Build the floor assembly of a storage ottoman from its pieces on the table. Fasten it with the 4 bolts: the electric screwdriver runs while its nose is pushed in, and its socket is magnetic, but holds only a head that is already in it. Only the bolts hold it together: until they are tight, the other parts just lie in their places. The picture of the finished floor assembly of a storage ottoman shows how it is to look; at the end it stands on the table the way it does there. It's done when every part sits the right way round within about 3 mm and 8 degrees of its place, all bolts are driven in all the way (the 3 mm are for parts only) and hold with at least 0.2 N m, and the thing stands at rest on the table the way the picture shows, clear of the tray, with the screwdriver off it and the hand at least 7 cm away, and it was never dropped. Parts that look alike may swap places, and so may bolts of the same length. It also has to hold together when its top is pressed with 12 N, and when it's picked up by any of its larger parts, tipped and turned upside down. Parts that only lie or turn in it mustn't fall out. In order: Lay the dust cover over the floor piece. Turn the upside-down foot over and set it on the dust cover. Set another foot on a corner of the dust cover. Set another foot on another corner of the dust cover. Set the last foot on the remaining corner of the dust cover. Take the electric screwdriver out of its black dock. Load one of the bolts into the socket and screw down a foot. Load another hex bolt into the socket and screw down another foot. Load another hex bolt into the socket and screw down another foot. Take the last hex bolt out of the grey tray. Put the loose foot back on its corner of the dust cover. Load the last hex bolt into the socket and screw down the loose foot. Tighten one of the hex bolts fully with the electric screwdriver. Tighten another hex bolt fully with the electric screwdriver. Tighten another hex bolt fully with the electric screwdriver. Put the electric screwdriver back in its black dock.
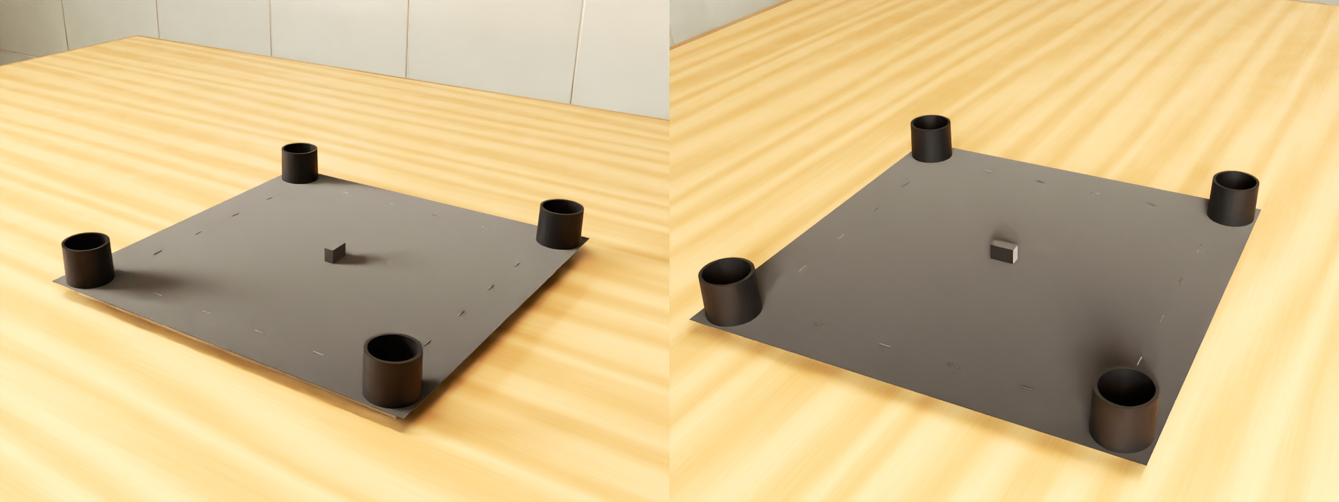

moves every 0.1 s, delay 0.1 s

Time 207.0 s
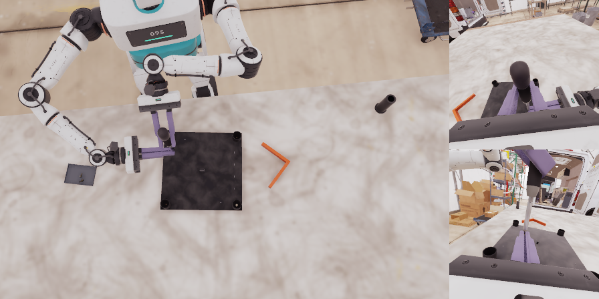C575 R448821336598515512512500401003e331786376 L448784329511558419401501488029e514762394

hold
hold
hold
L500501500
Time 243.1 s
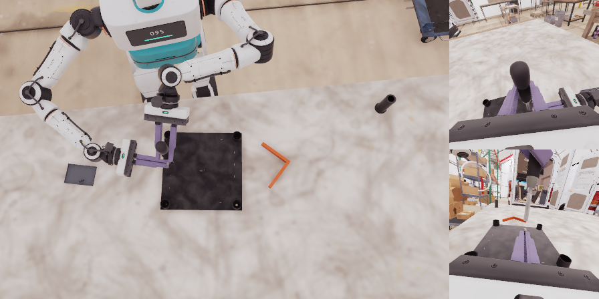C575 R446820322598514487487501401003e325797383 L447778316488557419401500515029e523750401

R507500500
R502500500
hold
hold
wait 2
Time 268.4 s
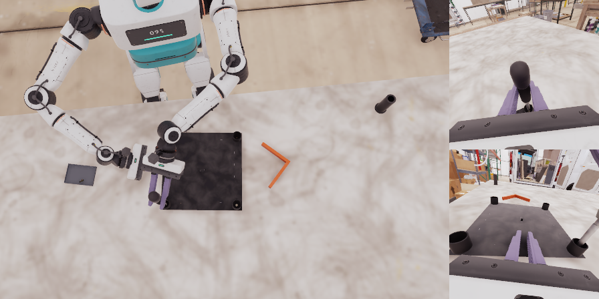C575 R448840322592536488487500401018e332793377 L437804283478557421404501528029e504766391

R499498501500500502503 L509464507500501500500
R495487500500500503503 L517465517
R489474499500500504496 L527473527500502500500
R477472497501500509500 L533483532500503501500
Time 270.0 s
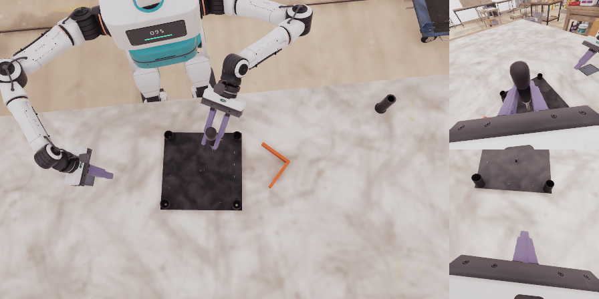C575 R383827312538592495488499401000e324758383 L484779329468558425408500539029e557758432

R449500493503499519500
R448503493502499518500 L500500501
R449507493502499518500e507502494
R456513493502499516500
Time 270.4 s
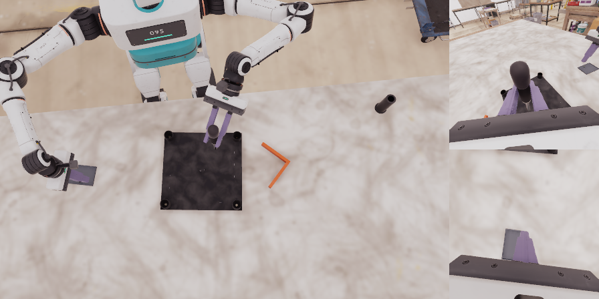C575 R363828310515599498489500401000e327756381 L485779330468558425408500539029e558758433

R467522495502499512500 L500499500
R479524497501500508500
R491519499500500504500
R498510499
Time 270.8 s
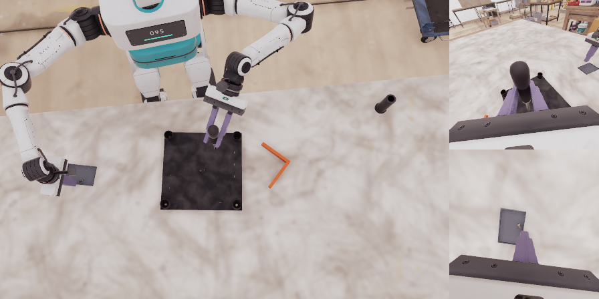C575 R351836308500600501489501401000e329759379 L484779330468558425408500539029e558758433

R500504500
hold
hold
hold
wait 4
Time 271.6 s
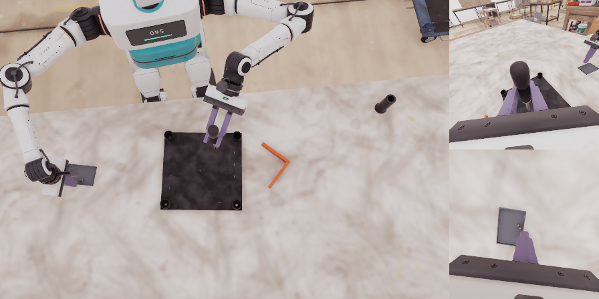C575 R351838308500600500490500401000e329760378 L485779330468558425408500539029e558758433

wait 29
R501501500
R505504499
R508507498
R509510497
R507510498
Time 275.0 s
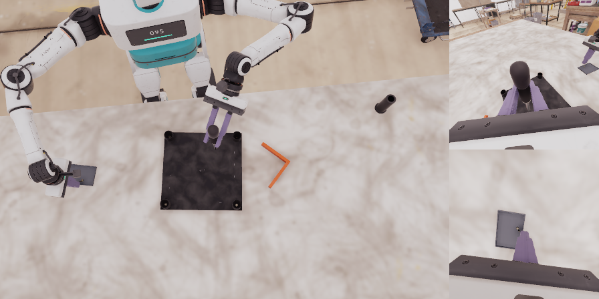C575 R353841307500600501490501401000e331761377 L485779330468558425408500539029e558758433

R504507502
R501504505
R500501507
R501500508
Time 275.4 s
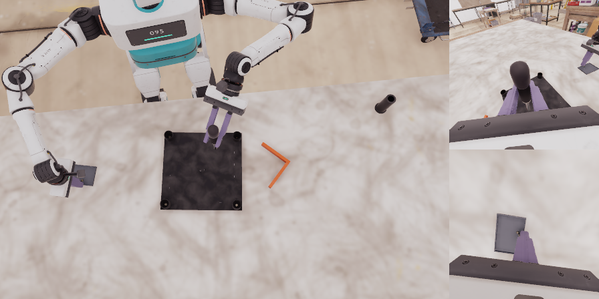C575 R354843308499600500490500401000e331761377 L485779330468558425408500539029e558758433

R501500508
R501500508
R500500508e492504505
R500499507
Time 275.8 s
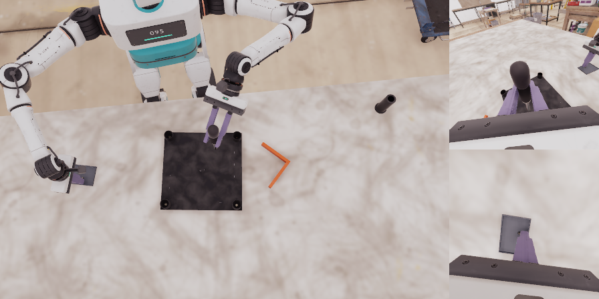C575 R355843312500600500490500401000e328761379 L485779330468558425408500539029e558758433

R500494503500498500500
R499490501500496500514
R498492501500495500506
R497496501500494500507
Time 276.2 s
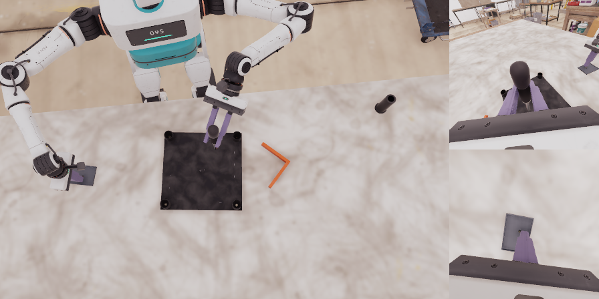C575 R355840313499600500493500400000e326761381 L485779330468558425408500539029e558758433

R497498502500493500500
R497498502500492500509
R496498502500492500500
R496498502500492500500
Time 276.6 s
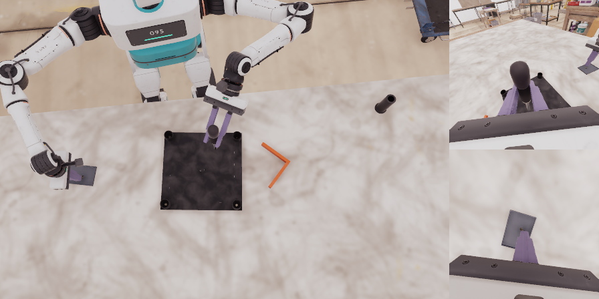C575 R353839314499600500505500400000e324761382 L485779330468558425408500539029e558758433

R497499503500492500500
R497499503500493500503
R496499502500493500500
R497499502500494500500
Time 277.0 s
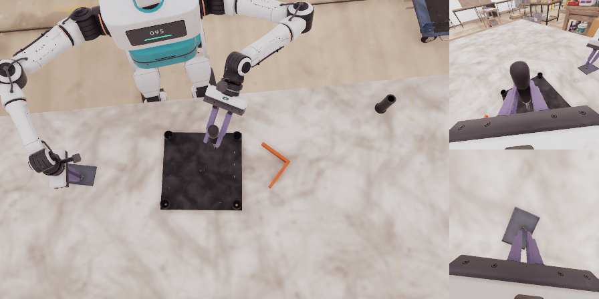C575 R352839315500600500516500401011e323761383 L485779330468558425408500539029e558758433

R498499502500495500500
R499499501500496500500
hold
R500500500500500500504
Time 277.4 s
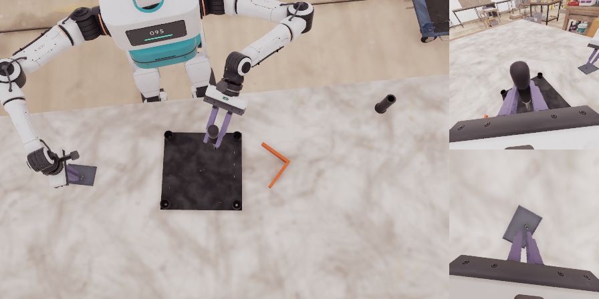C575 R351838315500600500523500403011e322761384 L485779330468558425408500539029e558758433

hold
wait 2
R500500500500500500504
R500500500500500500497
hold
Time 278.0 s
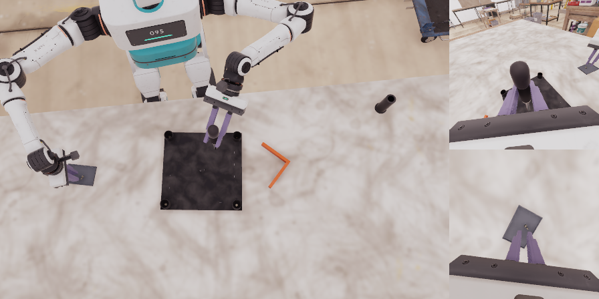C575 R351839315499600500523500403015e322761384 L485779330468558425408500539029e558758433

hold
hold
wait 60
R500500500500498500500
R500501500500497500500
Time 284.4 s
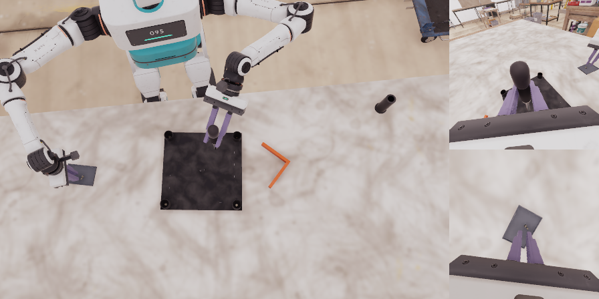C575 R351839315499600500523500403012e322761384 L485779330468558425408500539029e558758433

R500501500500497500500
R500500500499497501500
R500500500499495501500
R501500499499494501500
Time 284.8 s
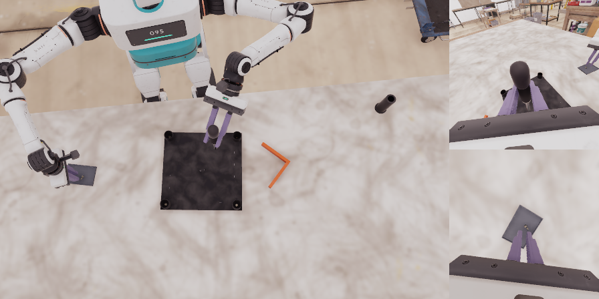C575 R351839315499600499527500404012e322761384 L485779330468558425408500539029e558758433

R501501499499493501500
R501501500499493502500
R500501500499494502500
R501500499499494501500
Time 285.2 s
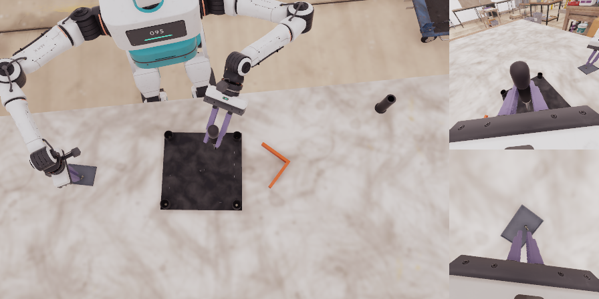C575 R351839315497600498537499407012e322761384 L485779330468558425408500539029e558758433

R501500499500493501500
R501501499500493501500
R501501499499494501500
R501500499499494501500
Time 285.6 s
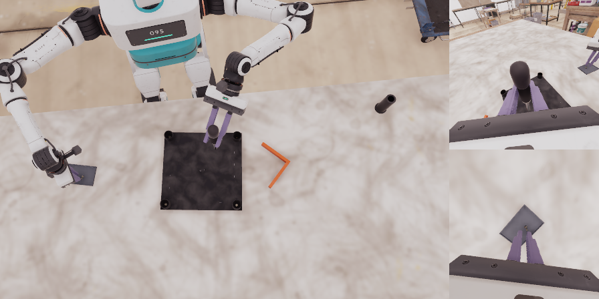C575 R352840314496600497546499411012e322762384 L485779330468558425408500539029e558758433

R501500499499493501500
R501501499499493501500
R501501500499494501500
R501500500499494502500
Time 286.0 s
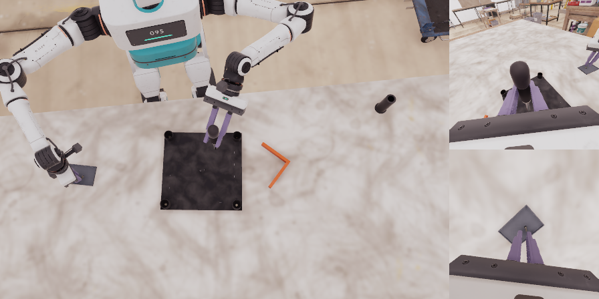C575 R352840314494600495555499416012e322762384 L485779330468558425408500539029e558758433

R501500499499493502500
R501501499499493501500
R500501499499494501500
R500501500499494501500
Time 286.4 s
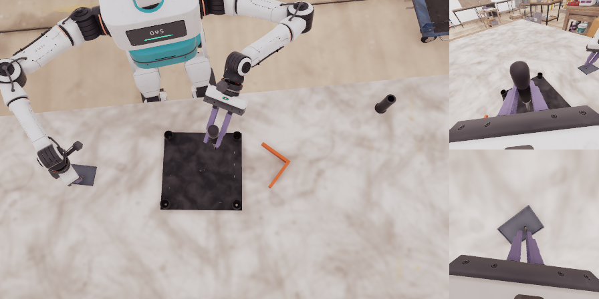C575 R353840314493599492563499422012e322762384 L485779330468558425408500539029e558758433

R501501500499493501500
R501500500499493501500
R501500499499494501500
R501501499499494501500
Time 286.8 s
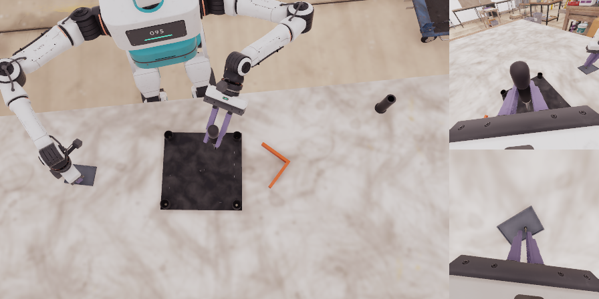C575 R353840314492599490571499429012e321762384 L485779330468558425408500539029e558758433

R501502499500493502500
R501502499500494502500
R500505500499495501500
R500508500499496500500
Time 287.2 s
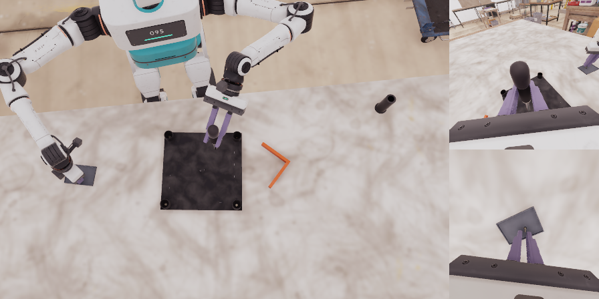C575 R354841313490599488578500437012e321762384 L485779330468558425408500539029e558758433

R500507500
R500505500
hold
hold
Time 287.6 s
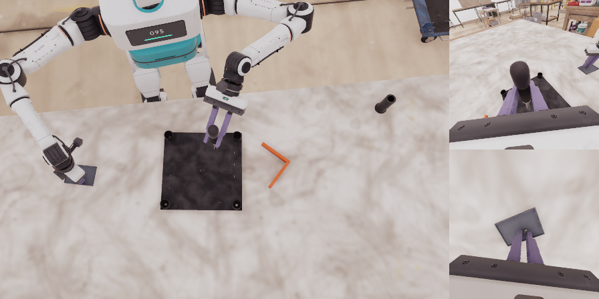C575 R354844313491599487579500439012e321763384 L485779330468558425408500539029e558758433

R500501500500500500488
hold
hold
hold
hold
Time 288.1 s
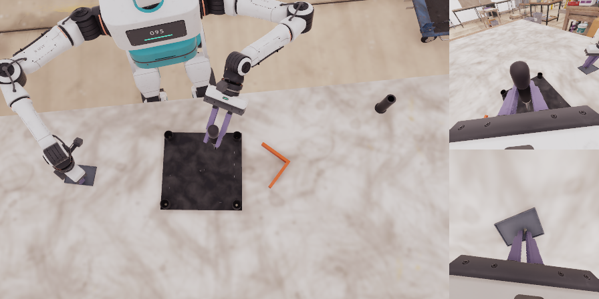C575 R354844313491599487579499439003e321763384 L485779330468558425408500539029e558758433

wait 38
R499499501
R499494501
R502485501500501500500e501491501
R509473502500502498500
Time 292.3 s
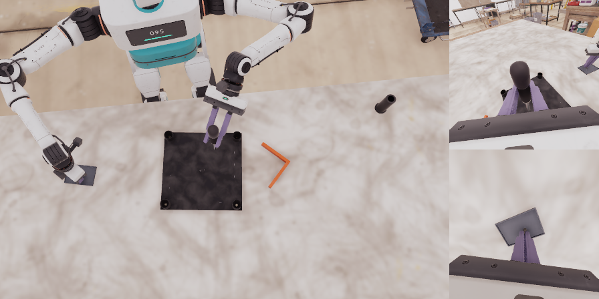C575 R353843313491599487579500439003e321763385 L484779330468558425408500539029e558758433

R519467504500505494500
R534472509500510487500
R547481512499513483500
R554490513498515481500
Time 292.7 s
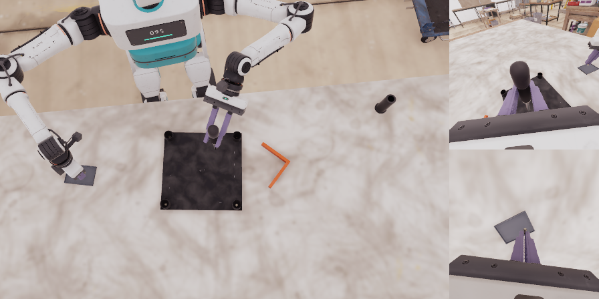C575 R365830316503599487571489430003e320759386 L485779330468558425408500539029e558757433

R556496514499516479500e494503506
R555498514499516479500
R555497514499515479500
R555497514500515479500
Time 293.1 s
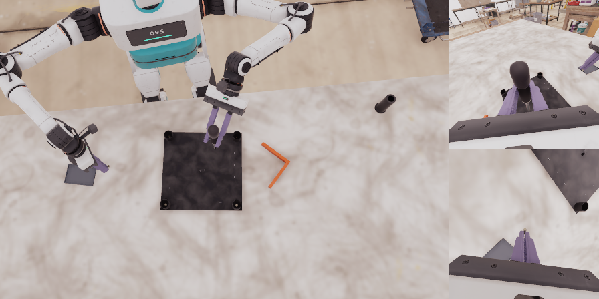C575 R389828322528594481546470417003e318761388 L485779330468558425408500539029e558758433

R554497514502514478500e497505501
R555497514503513478500
R555496514503513478500
R555496513504513478500
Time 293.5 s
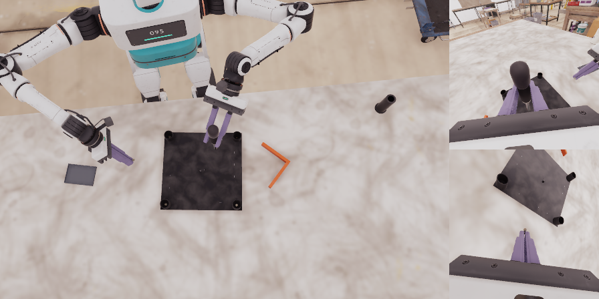C575 R413826328551582475516462409003e318763387 L484779330468558425408500539029e558758433

R555496513505512478500e509504490
R555496513506511477500
R555496514507510477500
R553496515507508478500e515523484
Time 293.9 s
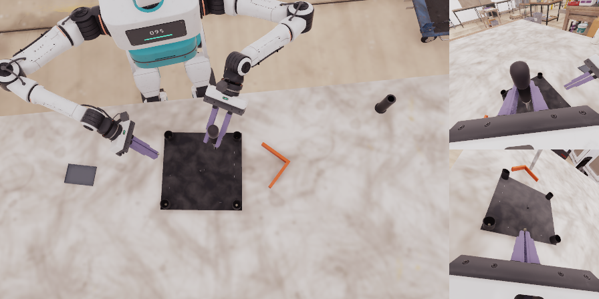C575 R434825333568567470491468406003e321764384 L485779330468558425408500539029e558757433

R553495515507508478500
R553495513508508478500
R553494509507508479500
R553494502505507482500
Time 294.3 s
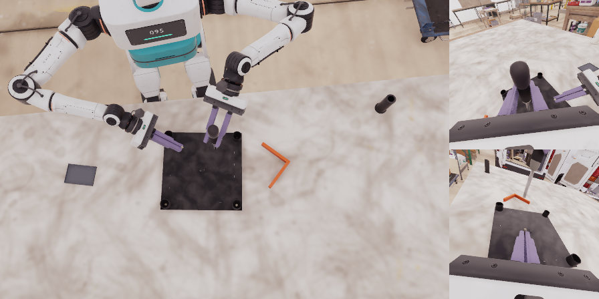C575 R460823340584544467469488406003e332787375 L485779330468558425408500539029e558757433

R551496496504506486500e540551491
R546499492502504491500
R537499490501502495500e536528496
R525499492
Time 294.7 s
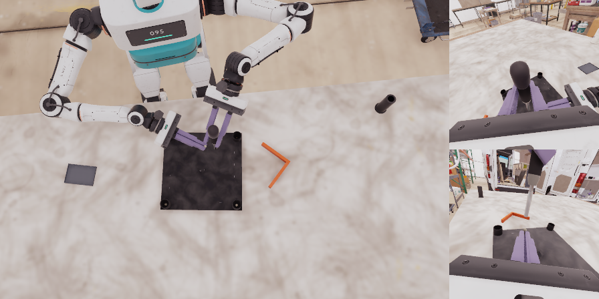C575 R481821338588530464462500407003e349803372 L485779330468558425408500539029e558758433

R514501494
R506501497
hold
hold
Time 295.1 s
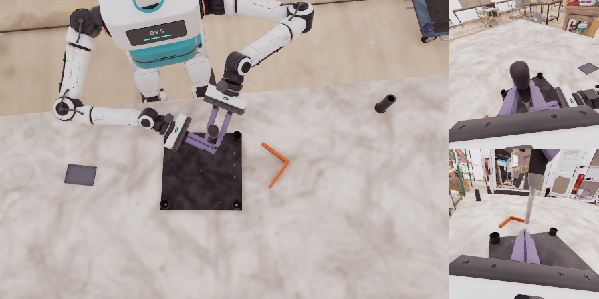C575 R487821336588529463462500408003e353805371 L485779330468558425408500539029e558758433

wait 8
R500500500
hold
hold
R500500500
hold
hold
L500502501
L501505501
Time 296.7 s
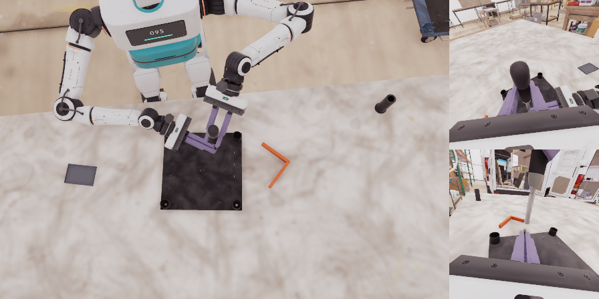C575 R487821336588530463462500408003e353805371 L485779330468558425408500539029e558758433

L501507501
L500508501
L500505501
hold
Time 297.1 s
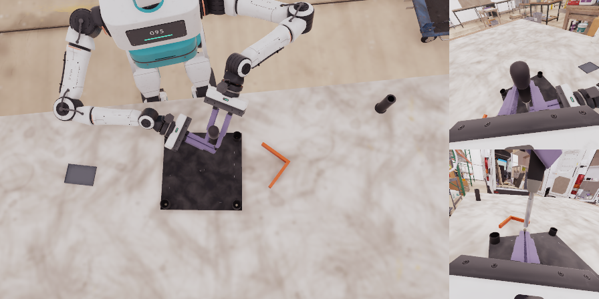C575 R487821336588530463462500408003e353805371 L485782330468558425408500539029e558759433

L500499500
L500499500
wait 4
L500500501
L500501501
hold
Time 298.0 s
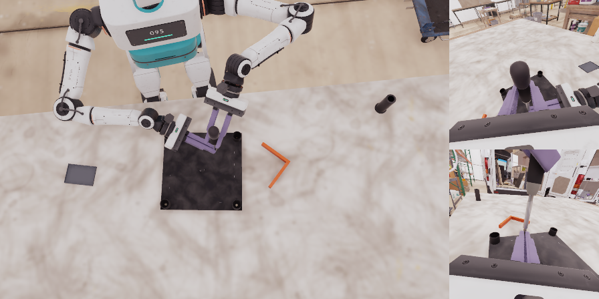C575 R487821336588530463462500408003e353805371 L485783330468558425408500539029e558759433

L500501500
L500502500
L500503500
R500499500 L499504501
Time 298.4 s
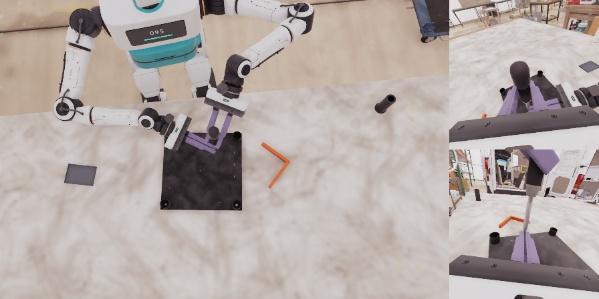C575 R487821336588530463462500408003e353805371 L485784330468557425408500539029e559760433

L499505501
L500505501
L500505500
L500505500
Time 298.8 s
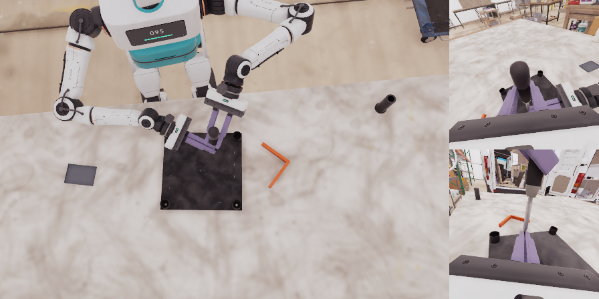C575 R486822336588531463461500408003e353805371 L485785330468557424408500539029e559760434

hold
hold
L500503501
L500502501
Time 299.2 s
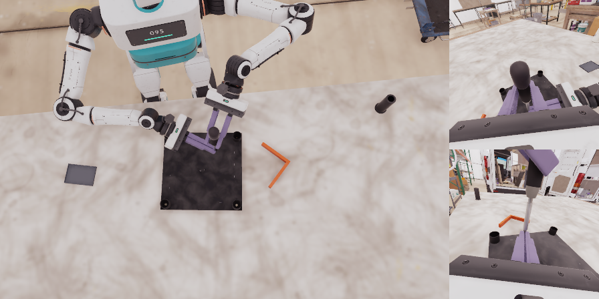C575 R487822336588530463461500408001e353805371 L485785330468557424408500539029e559760434

L500500500
L499500500
L499500501
hold
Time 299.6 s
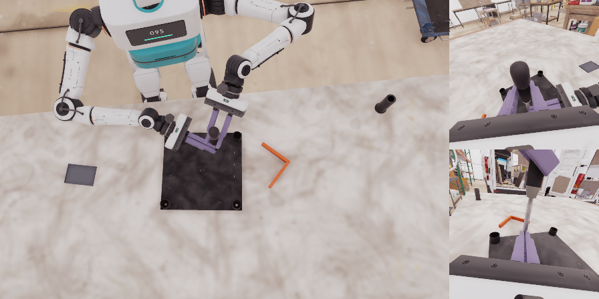C575 R487821336588530463462500408003e353805371 L485784330468557424408500539029e559760433

L500501501
hold
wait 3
R500499500500501499515
hold
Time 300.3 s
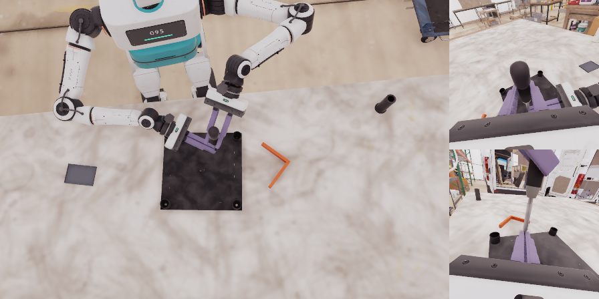C575 R487821336588530464462500408003e353805371 L485784330468557424408500539029e559760434

hold
hold
hold
hold
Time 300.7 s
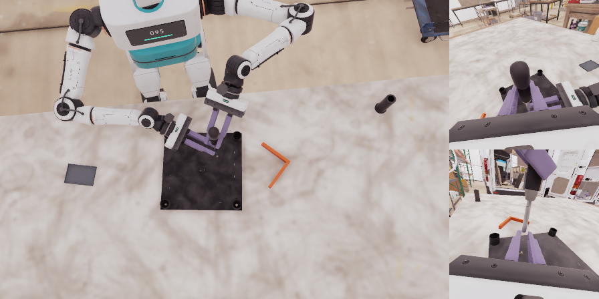C575 R487821336588529463461500408018e353806372 L485785330468558425408500539029e559760433

hold
hold
R500501500
hold
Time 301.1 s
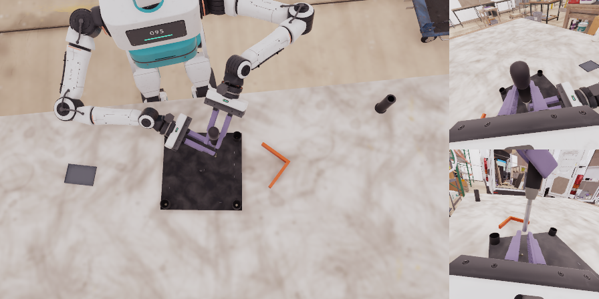C575 R487821336588529463461500408018e353806372 L485785330468558425408500539029e559760433

hold
hold
R500501500 L500498500
R500504500 L501494501
R500509500500500501500 L502491503
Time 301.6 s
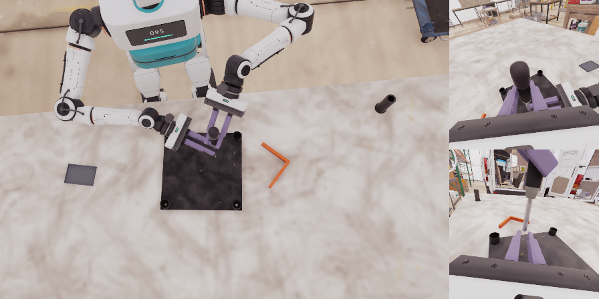C575 R487821336588529463461500408018e353806372 L485784330468558425408500539029e559760433

R500515500501499504500 L508491508
R501519499503499508500 L516494514
R503517499505500511500 L523502521
R503516499506500514500e515469486 L528510525500499500500
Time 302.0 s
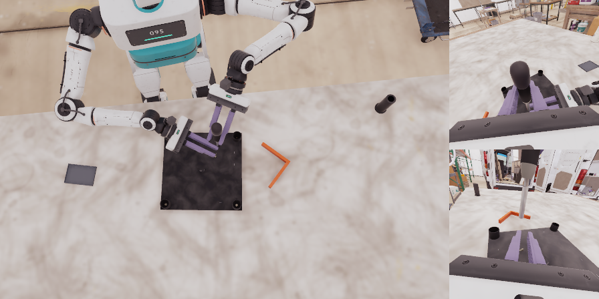C575 R487827336586535464462500408018e354804371 L488781334468558425408500539029e561760438

R501515498505500514500 L530516527
R500515498504500512500 L530518528500499500500
R500518499503500508500 L524520523
R501517500502500505500 L516521515
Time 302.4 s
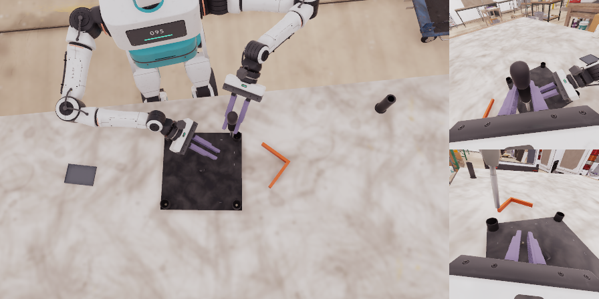C575 R488834335578554467461500408018e361794366 L501788345469557424407500537029e567767455

R500515500 L507518507
R500509500 L502512503
R499507500 L500506501
R498508500
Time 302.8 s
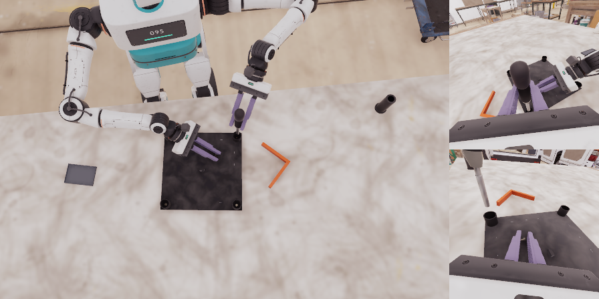C575 R488839335576557468462500408018e363795366 L505795349469557424407500537029e568771462

hold
hold
hold
L500499500
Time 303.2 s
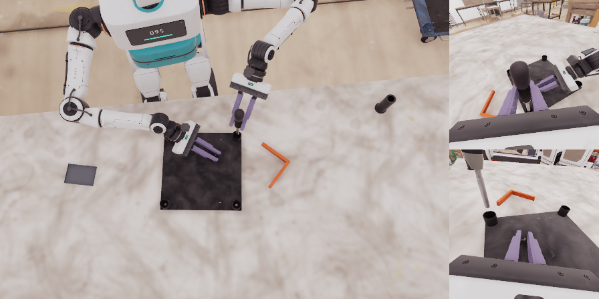C575 R488840335576557468462500408018e363795366 L505796349469557424407500537029e568771462

hold
hold
hold
hold
